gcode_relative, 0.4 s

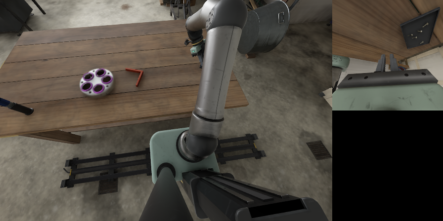R 530 -176 97, -45 -40 -80, 66 -75 0, 12. Base. Camera -9 142 632, 40 -5 -91, -13 -99 0

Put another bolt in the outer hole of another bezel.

G91 G1 X38.6 Y-78.5 Z-17.9 A-5.2 B6.0 C-5.1 S12.1
